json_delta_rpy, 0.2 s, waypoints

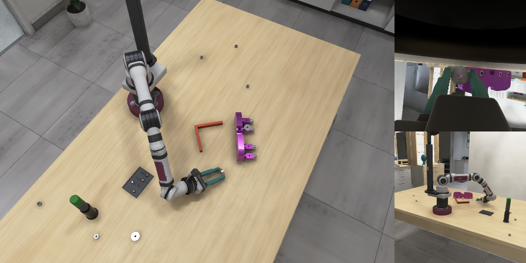R 478 -143 16, 47 80 -38, -86 50 0, 31. Camera 629 -577 1158, -25 43 -87, 86 51 0

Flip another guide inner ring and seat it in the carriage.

{"arm": {"position": {"x": -0.1, "y": 0.0, "z": 0.1}, "rotation": {"roll": -0.1, "pitch": 0.0, "yaw": 0.0}, "grip": 0.26}}
